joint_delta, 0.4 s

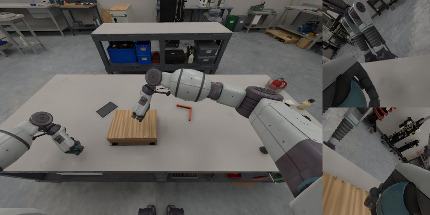R joints 87 25 -81 100 107 -69 -98, 543 139 189, 14 37 -92, -92 39 2, 0, tips 47 80 126, 30 52 79, 8 50 81. L joints 9 67 -6 96 105 -91 -135, 417 504 28, 17 -22 -96, 69 72 -4, 0, tips 25 -50 133, 28 -67 135, 9 -55 85. Torso joints 507. Base. Head 0 50. Camera 174 0 713, 64 0 -77, 0 -100 0

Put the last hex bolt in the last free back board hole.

R500497499498499500501500t500501500i500500501m500500500 L492502509504506503497500t500500500i500500500m500500501 B500500500
